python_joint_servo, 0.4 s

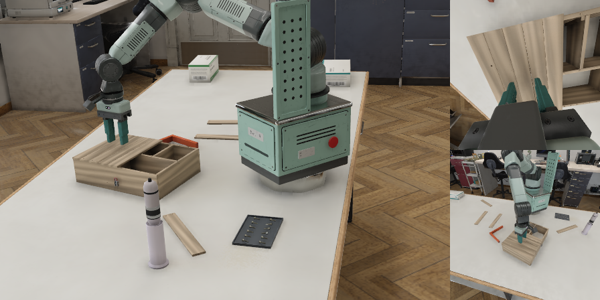R joints -29 60 35 85 -41 48 140, 360 398 115, 0 0 -100, -88 -48 0, 41. Camera -1368 1002 772, 81 -46 -37, -51 -86 -5
arm.servo_j([-0.500, 1.055, 0.604, 1.481, -0.724, 0.838, 2.443])
arm.gripper.move(0.041)

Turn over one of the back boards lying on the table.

arm.servo_j([-0.324, 0.921, 0.618, 1.745, -0.665, 0.636, 2.514])
arm.gripper.move(0.054)
